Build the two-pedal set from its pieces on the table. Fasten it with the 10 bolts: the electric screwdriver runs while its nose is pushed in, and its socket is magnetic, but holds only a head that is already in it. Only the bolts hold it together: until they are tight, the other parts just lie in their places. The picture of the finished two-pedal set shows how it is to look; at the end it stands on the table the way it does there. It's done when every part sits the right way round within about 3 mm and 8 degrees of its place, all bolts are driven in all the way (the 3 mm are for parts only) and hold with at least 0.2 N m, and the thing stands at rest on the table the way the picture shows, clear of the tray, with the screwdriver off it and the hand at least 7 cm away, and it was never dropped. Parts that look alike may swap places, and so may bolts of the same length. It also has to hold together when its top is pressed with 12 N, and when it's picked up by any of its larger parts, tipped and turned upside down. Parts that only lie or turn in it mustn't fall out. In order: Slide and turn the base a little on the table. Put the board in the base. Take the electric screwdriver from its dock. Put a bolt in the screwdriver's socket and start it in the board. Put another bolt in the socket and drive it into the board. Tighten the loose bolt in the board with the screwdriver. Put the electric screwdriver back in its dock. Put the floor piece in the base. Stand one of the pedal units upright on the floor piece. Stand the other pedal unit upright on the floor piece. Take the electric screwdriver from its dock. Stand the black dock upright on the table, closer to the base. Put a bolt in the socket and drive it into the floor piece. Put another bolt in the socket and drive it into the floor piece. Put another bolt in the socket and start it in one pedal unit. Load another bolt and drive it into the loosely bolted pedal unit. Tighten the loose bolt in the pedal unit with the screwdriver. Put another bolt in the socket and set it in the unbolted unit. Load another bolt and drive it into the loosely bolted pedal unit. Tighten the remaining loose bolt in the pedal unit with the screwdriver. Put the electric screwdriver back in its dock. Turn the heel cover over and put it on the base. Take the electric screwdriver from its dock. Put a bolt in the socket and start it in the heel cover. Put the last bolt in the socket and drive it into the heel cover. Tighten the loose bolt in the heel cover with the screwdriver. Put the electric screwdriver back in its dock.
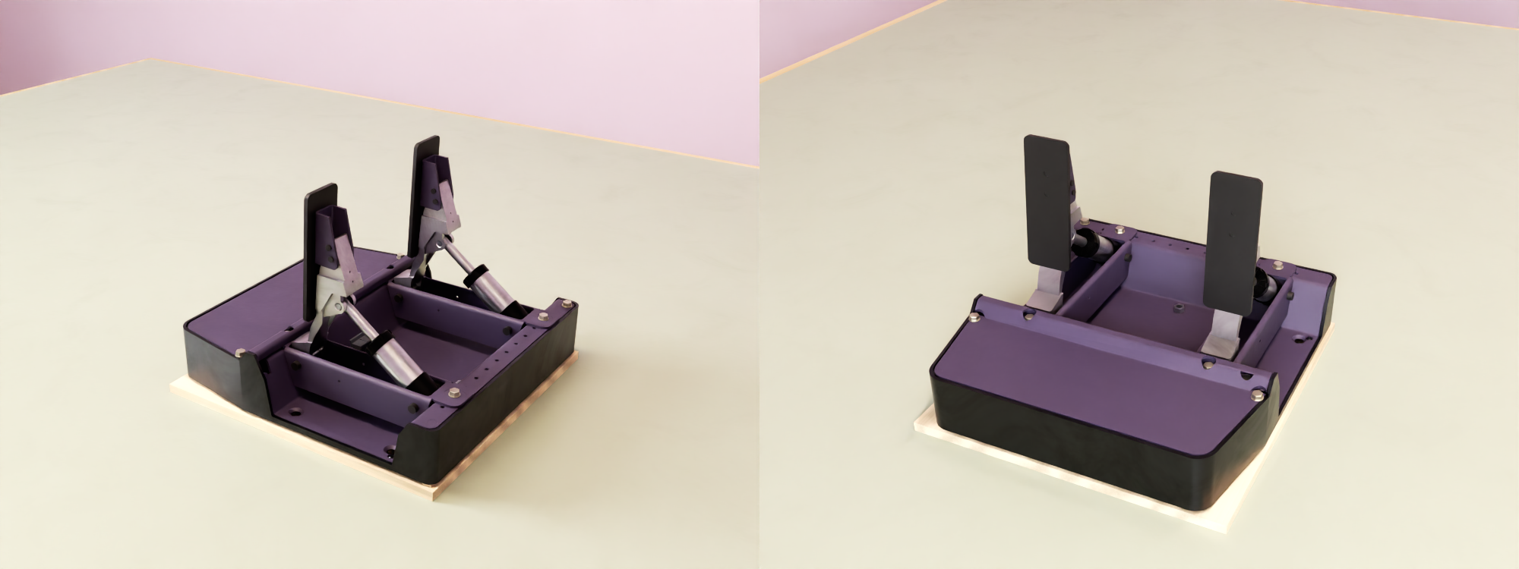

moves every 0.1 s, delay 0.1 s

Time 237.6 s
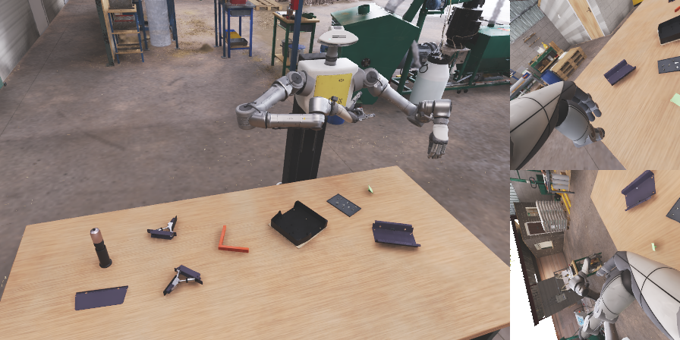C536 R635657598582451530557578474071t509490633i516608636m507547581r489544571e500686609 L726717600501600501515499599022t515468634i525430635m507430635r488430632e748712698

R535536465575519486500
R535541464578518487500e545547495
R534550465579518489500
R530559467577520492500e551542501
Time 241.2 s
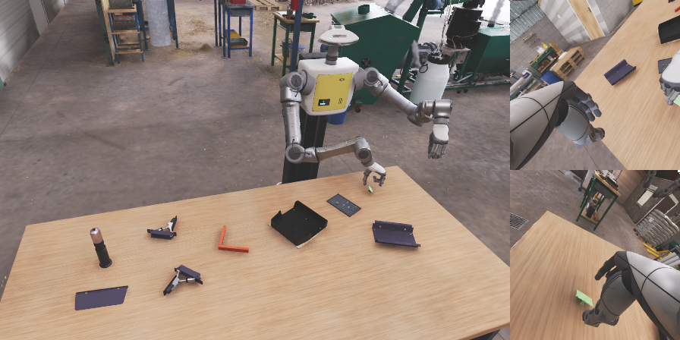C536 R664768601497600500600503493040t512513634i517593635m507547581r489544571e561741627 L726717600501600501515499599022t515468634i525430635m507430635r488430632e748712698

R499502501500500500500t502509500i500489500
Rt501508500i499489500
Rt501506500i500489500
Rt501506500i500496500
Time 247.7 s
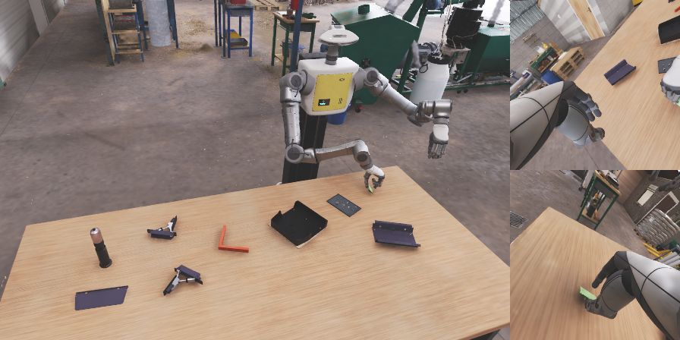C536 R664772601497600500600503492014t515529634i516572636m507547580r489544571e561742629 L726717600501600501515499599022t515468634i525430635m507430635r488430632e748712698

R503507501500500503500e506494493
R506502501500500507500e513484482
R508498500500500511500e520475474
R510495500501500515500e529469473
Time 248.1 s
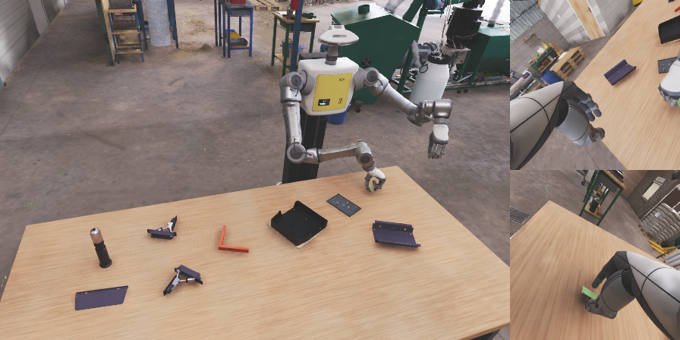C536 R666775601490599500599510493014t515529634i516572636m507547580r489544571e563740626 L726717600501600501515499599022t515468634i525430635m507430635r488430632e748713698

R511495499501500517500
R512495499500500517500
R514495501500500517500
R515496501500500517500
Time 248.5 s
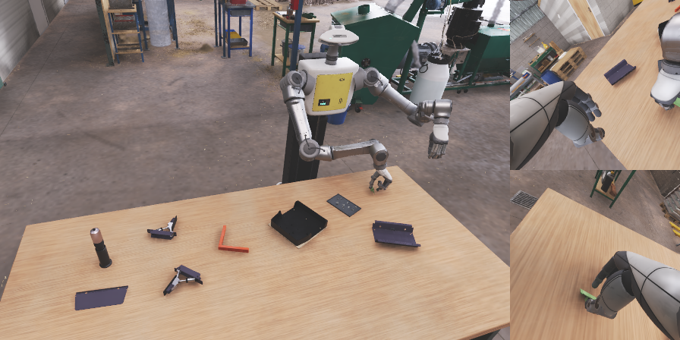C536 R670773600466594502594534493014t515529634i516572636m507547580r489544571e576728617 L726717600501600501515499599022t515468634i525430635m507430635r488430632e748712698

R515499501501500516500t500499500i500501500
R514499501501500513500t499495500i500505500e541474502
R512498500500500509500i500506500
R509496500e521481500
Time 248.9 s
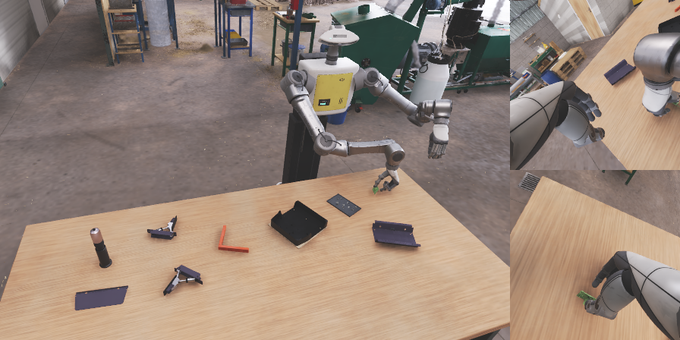C536 R676773600446584504584554494018t515526634i517575636m507547580r489544571e595718617 L726717600501600501515499599022t515468634i525430635m507430635r488430632e748712697

R507494501499499501500
R503493501t500499500e508487496
R502494501500500500500
R500495500
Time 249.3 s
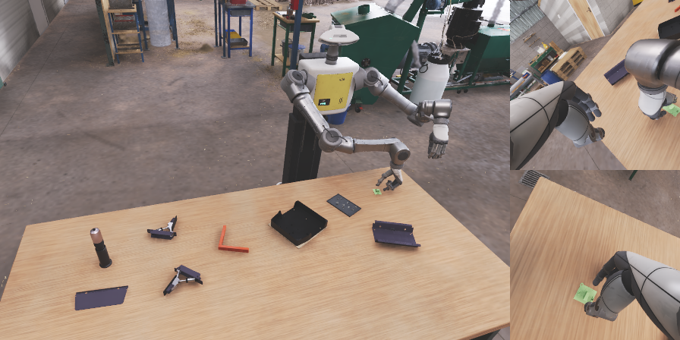C536 R679771600444583503582556494022t514524634i517578636m507547580r489544571e600711616 L726717600501600501515499599022t515468634i525430635m507430635r488430632e748712698

hold
hold
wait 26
R499499500500500499500
R498498500500500497500
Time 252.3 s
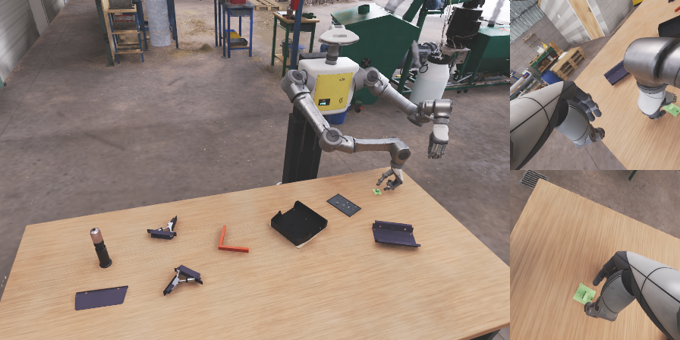C536 R679770600444583504583556494022t514524634i517578636m507547580r489544571e600710615 L726717600501600501515499599022t515468634i525430635m507430635r488430632e748712698

R497496500500499495500t501504500i500497500e490502493
R495495500500499492500t500502500i500498500
R494494500500498488500t500507499i500494499m500500499r500500499
R492493501500498485500t501510498i501489498m500500496r500500497
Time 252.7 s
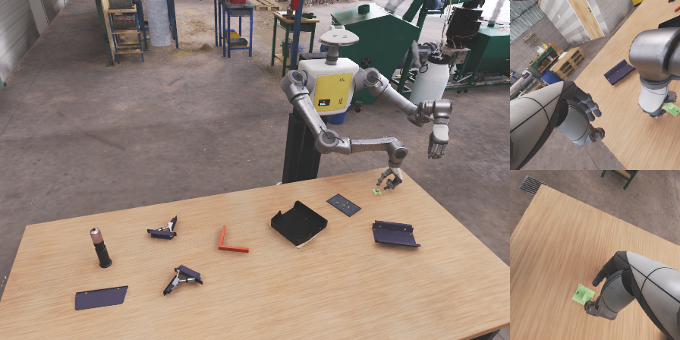C536 R678769600452588503587548495019t515526634i517576636m507547580r489544571e596712613 L726717600501600501515499599022t515468634i525430635m507430635r488430632e748713697

R491493501500498484500t501511497i501489497r500500497
R491492501501498484500t500508498i501492498m500500497r500500497
R492492501501497484500t499494502i499506502m500500502r500500503
R492493500500497483500m500499504
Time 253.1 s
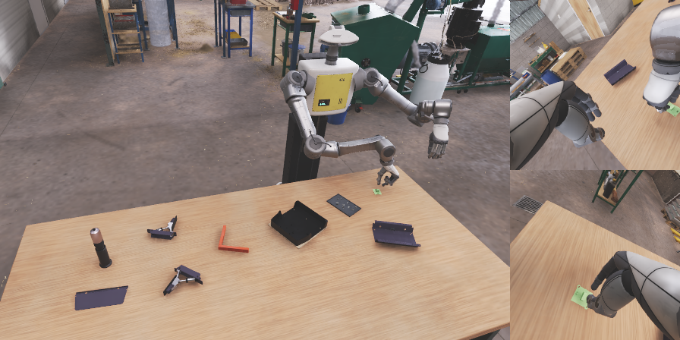C536 R676766600473596501596527498002t517537632i518565633m507547576r489544568e581719611 L726717600501600501515499599022t515468634i525430635m507430635r488430632e748713697

R492495500500497484500
R493500501501498486500m500500502
R495505502501498489500
R496510501500499493500
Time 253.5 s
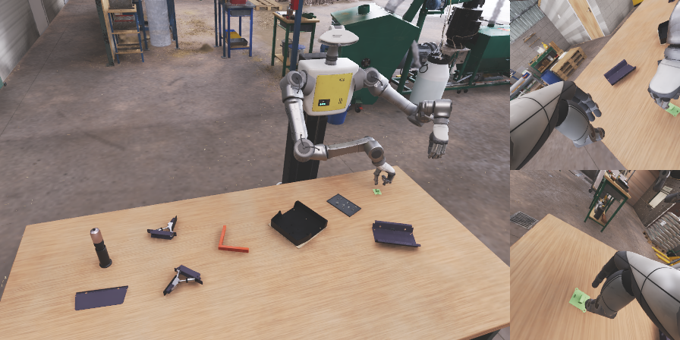C536 R675766600494600499600506502014t515529634i517573636m507546580r489544572e568726613 L726717600501600501515499599022t515468634i525430635m507430635r488430632e748713697

R498512501500499496500
R499512501
R499507501
hold
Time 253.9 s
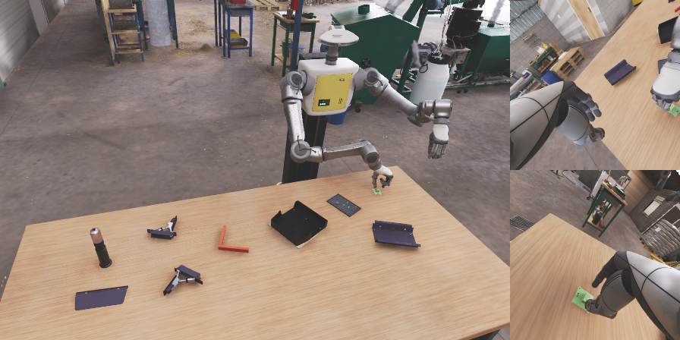C536 R675770601500600499600501503014t515529634i517573636m507547580r489544572e565730615 L726717600501600501515499599022t515468634i525430635m507430635r488430632e748713697

hold
R499500501
hold
hold
hold
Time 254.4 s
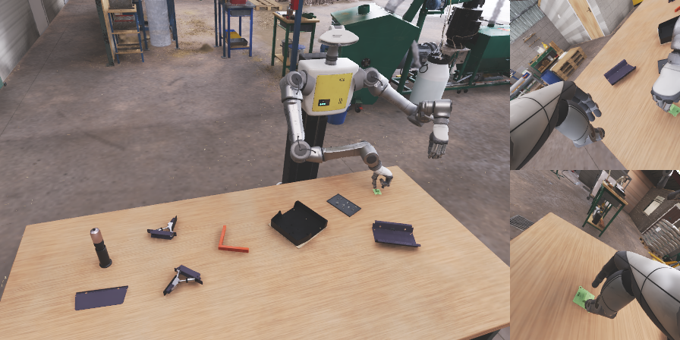C536 R674771601499600499600501503014t515529634i517573636m507547580r489544572e565730616 L726717600501600501515499599022t515468634i525430635m507430635r488430632e748713697

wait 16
R499500500
R499503500
R498507501
R498511501
R498512501
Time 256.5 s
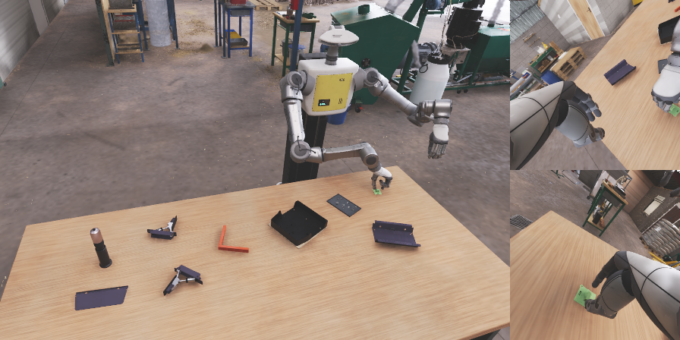C536 R674774601499600499600501503014t515529634i517573636m507547580r489544572e564731617 L726717600501600501515499599022t515468634i525430635m507430635r488430632e748713697

R498510501
R499506501
hold
hold
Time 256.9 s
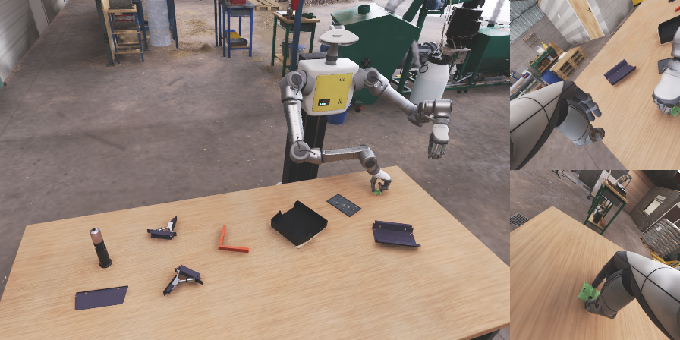C536 R674777601499600499600501503014t515529634i517573636m507547580r489544572e564732618 L726717600501600501515499599022t515468634i525430635m507430635r488430632e748713697

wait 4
Rt500502500i499499500
Rt501505500i500495500
Rt501506500i500494500
Rt501505500i501494500
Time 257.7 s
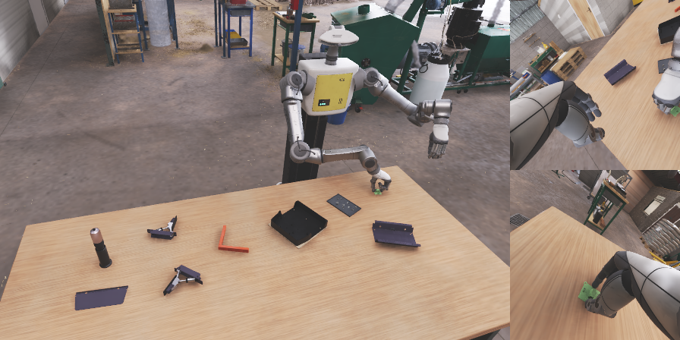C536 R674777601499600499600501503012t515531634i516572636m507547580r489544572e564732618 L726717600501600501515499599022t515468634i525430635m507430635r488430632e748713697

Rt501505500i501494500
Rt500503499i500495499
Rt501508497i501491497m500500498r500500498
Rt501513496i502486495m500500496r500500497
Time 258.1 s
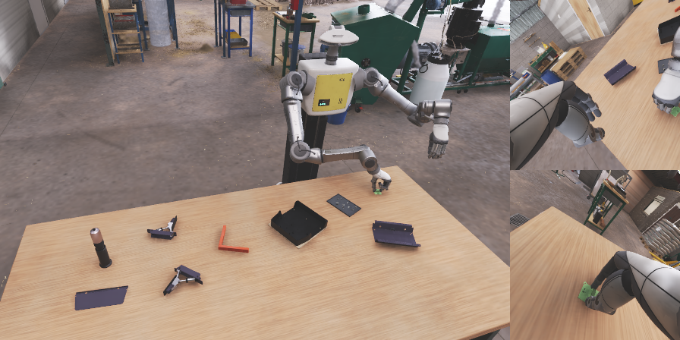C536 R674777601500600499600501503007t516534635i517568637m507547580r489544572e564732618 L726717600501600501515499599022t515468634i525430635m507430635r488430632e748713697

Rt501514496r500500497
Rt501514496m500500497r500500497
Rt501514496m500500497r500500497
Rt501514496m500500497r500500497
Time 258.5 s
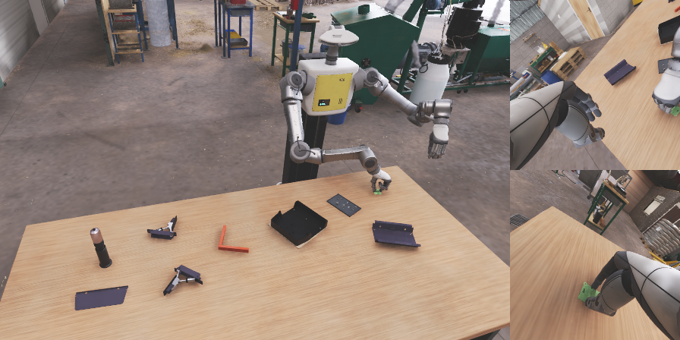C536 R674777601499600499600501503007t516533635i517567636m507547576r489544568e564732618 L726717600501600501515499599022t515468634i525430635m507430635r488430632e748713697

Rt501514496m500500497r500500497
Rt501514496m500500497r500501497
Rt501514496m500500497r500501497
Rt501514496m500500497r500501497
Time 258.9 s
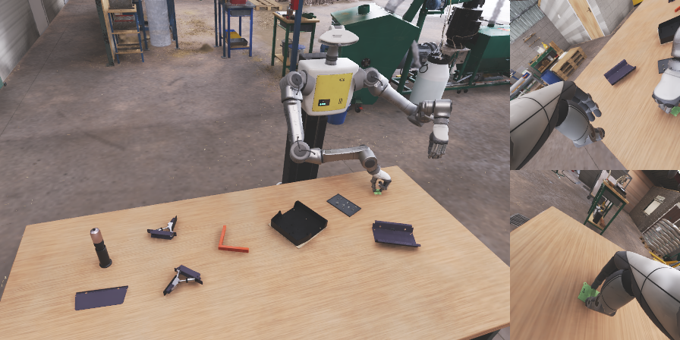C536 R674777601499600499600501503007t516533635i517567636m507547572r489544563e564732618 L726717600501600501515499599022t515468634i525430635m507430635r488430632e748713697

Rt501514496m500501497
Rt501514496r500501498
Rt501514496
Rt501514496m500501499r499501499
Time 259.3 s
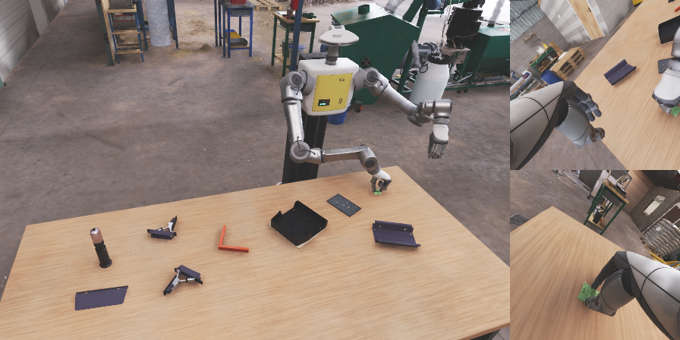C536 R674777601499600499600501503008t516533635i517567636m507548568r489546560e564732618 L726717600501600501515499599022t515468634i525430635m507430635r488430632e748713697

Rt501514496
Rt501514496r500501500
Rt501514496
Rt501514496
Rt501514496
Rt501514496
Rt501514496
Rt501514496
Rt501514496
Rt501514496
Rt501514496
Rt501514496
Rt501514496
R498498500t501514496
R498495500t501514496
R499488501t501514496
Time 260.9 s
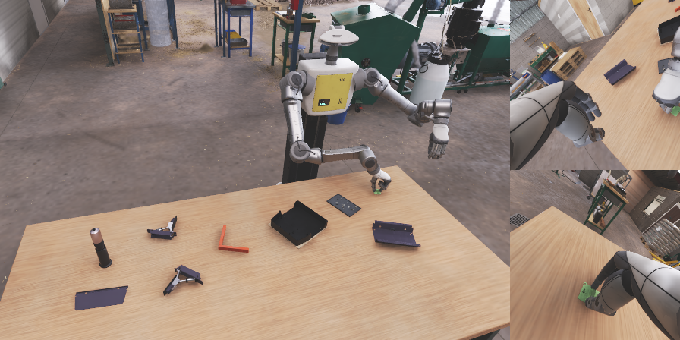C536 R674777601499600499600501503008t516533635i517567636m507549568r489547560e564732617 L726717600501600501515499599022t515468634i525430635m507430635r488430632e748713697

R499480502t501514496
R499474501t501514496
R499472500t501514496
R498476500t501514496
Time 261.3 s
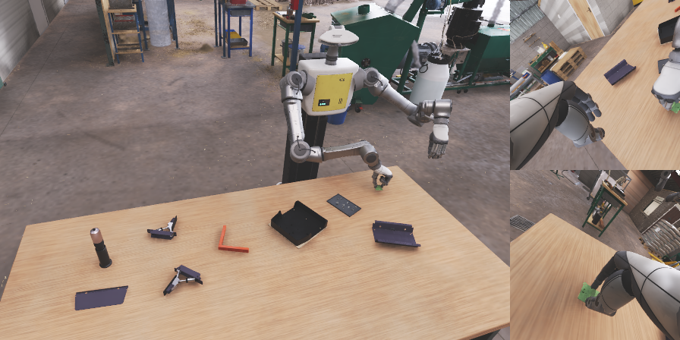C536 R674769601500600499600500503008t516533635i517567636m507549568r489547560e564730616 L726717600501600501515499599022t515468634i525430635m507430635r488430632e748713697

R498482500t501514496
R499490500t501514496
R499496501t501514496
Rt501514496
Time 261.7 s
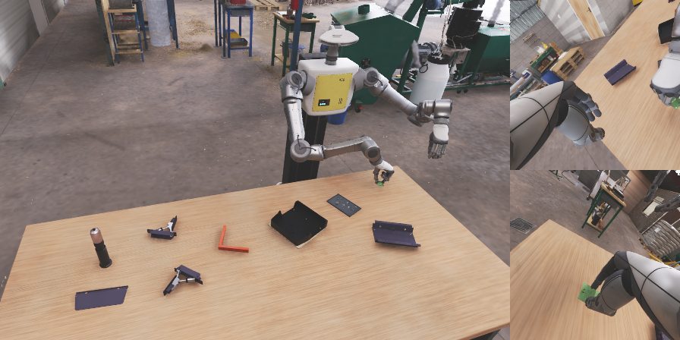C536 R674763601500600499600501503008t516533635i517567636m507549568r489547560e564727613 L726717600501600501515499599022t515468634i525430635m507430635r488430632e748713697

Rt501514496
Rt501514496
R499499500t501514496
Rt501514496
Rt501514496
Rt501514496 B503495500
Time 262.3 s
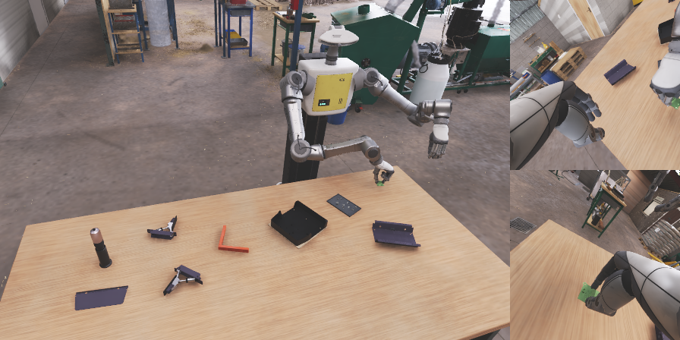C536 R674763601499600499600501503008t516533635i517567636m507549568r489547560e564727613 L726717600501600501515499599022t515468634i525430635m507430635r488430632e748713697

Rt501514496 B509484500
Rt501514496 B517472500
Rt501514496 B523462500
Rt501514496 B528454500
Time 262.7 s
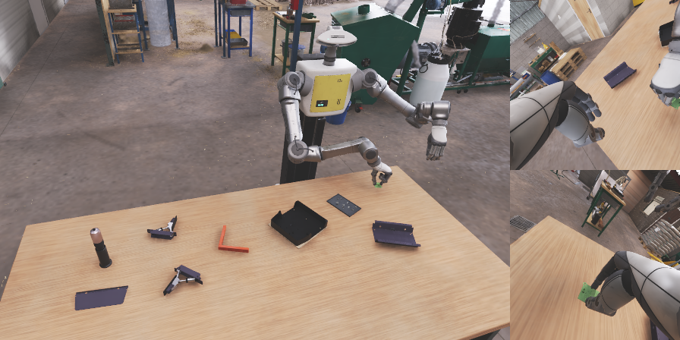C536 R668762594499600499600501503008t516533635i517567636m507549568r489547560e559727608 L720717594500600500515500599022t515468634i525430635m507430635r488430632e743713692

Rt501514496 B531448501
Rt501514496 B533446501
Rt501514496 B532447500
Rt501514496 B530451500
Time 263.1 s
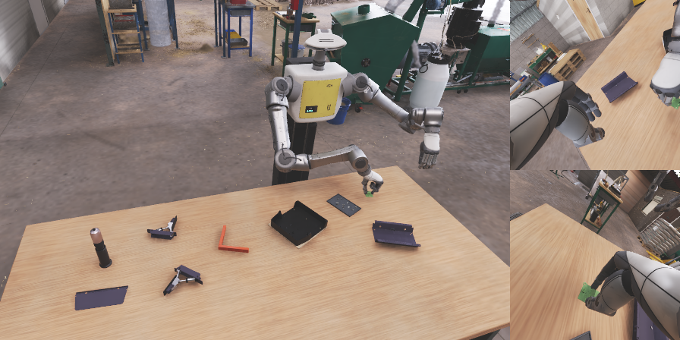C536 R650763575500600499600501503008t516533635i517567636m507549568r489547560e543727590 L703717574501600501515499599022t515468634i525430635m507430635r488430632e727713674

Rt501514496 B525458500
Rt501514496 B520467500
Rt501514496 B513478500
Rt501514496
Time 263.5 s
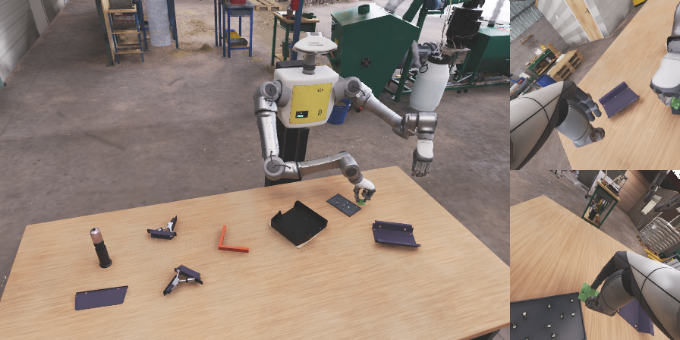C536 R637763560500600500600500503008t516533635i517567636m507549568r489547560e528727573 L689717559501600501515499599022t515468634i525430635m507430635r488430632e711713658

Rt501514496
Rt501514496
Rt501514496
Rt501514496
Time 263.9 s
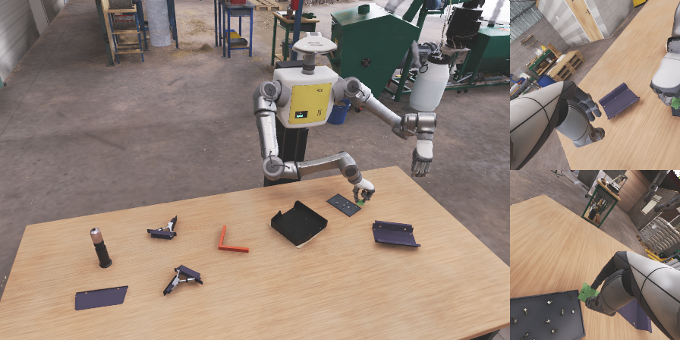C536 R637762561499600499600501503008t516533635i517567636m507549568r489547560e527727572 L690717560501600500515500599022t515468634i525430635m507430635r488430632e711713657

Rt501514496
Rt501514496
Rt501514496
Rt501514496
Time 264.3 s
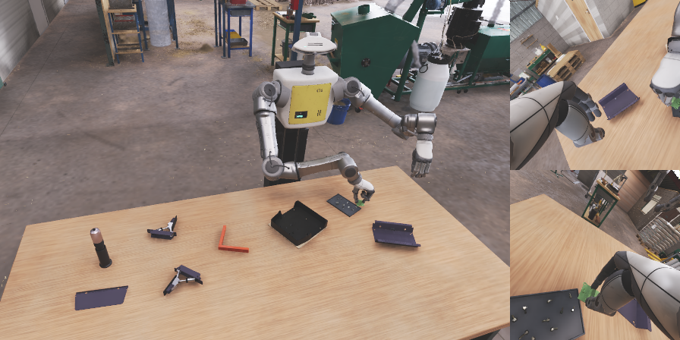C536 R637763560500600499600501503008t516533635i517567636m507549568r489547560e527727572 L689717559501600501515499599022t515468634i525430635m507430635r488430632e711713657

Rt501514496
Rt501514496
Rt501514496
Rt501514496
Rt501514496
Rt501514496
Rt501514496
Rt501514496
Rt501514496
Rt501514496
Rt501514496
Rt501514496
Rt501514496
Rt501514496
Rt501514496
Rt501514496
Rt501514496
Rt501514496
Rt501514496
Rt501514496
Rt501514496
Rt501514496
Rt501514496
Rt501514496
Rt501514496
Rt501514496
Rt501514496
Rt501514496
Rt501514496
Rt501514496
Rt501514496
Rt501514496
Rt501514496
Rt501514496
Rt501514496
Rt501514496
R498499500t501514496
R494499499500499500500t501514496
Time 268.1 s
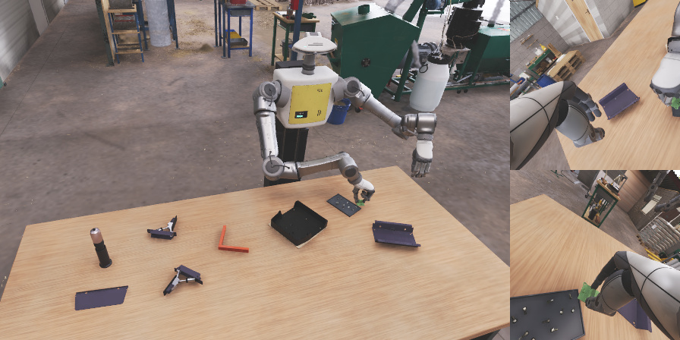C536 R637763560499600499600501503008t516533635i517567636m507549568r489547560e527727572 L689717560501600501515499599022t515468634i525430635m507430635r488430632e711713657

R488499496500497500500t501514496
R477498492500495499500t501514496
R467498487500493499500t501514496
R458498482501491500500t501514496
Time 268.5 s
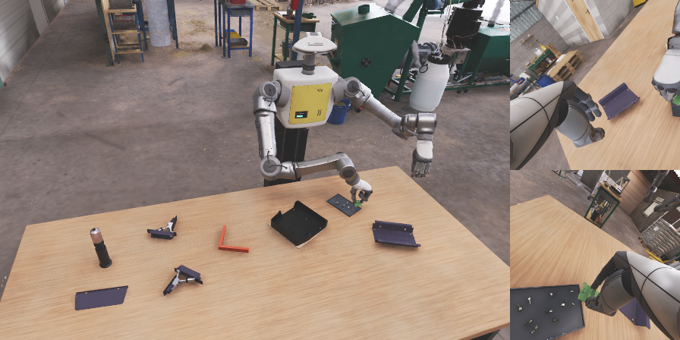C536 R632762558500600499600500507008t516533635i517567636m507549568r489547560e523726571 L690717560501600501515499599022t515468634i525430635m507430635r488430632e711713657

R453498478501489500500t501514496
R451497477501488500500t501514496
R450496478501488500500t501514496
R449496478501489500500t501514496
